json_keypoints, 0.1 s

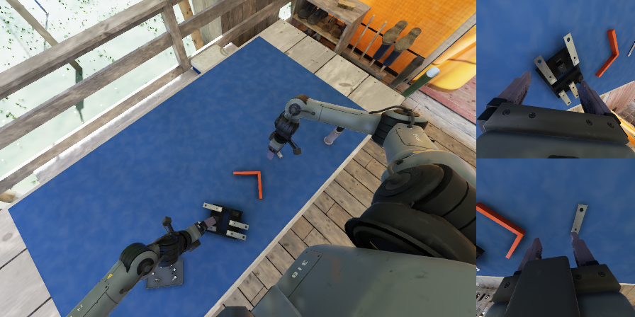R 338 -406 80, -3 12 -99, 9 -99 -12, 60. L 307 53 102, -1 -47 -88, -15 -87 46, 94. Base. Head -43 69. Camera 201 -39 902, 26 -25 -93, -69 -73 0
{"right": {"points": [341.9, -420.3, 199.5, 334.7, -366.1, 85.4, 341.7, -445.5, 75.5]}, "left": {"points": [307.8, 109.2, 208.1, 298.7, 3.4, 128.4, 315.3, 102.9, 75.7]}, "base": [0.0, 0.0, 0.000], "head": [-0.759, 1.200]}

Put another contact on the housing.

{"right": {"points": [342.8, -437.4, 196.4, 344.7, -391.1, 78.7, 337.8, -471.1, 74.6]}, "left": {"points": [300.7, 125.7, 206.3, 309.1, 15.0, 133.3, 291.2, 110.9, 74.6]}}
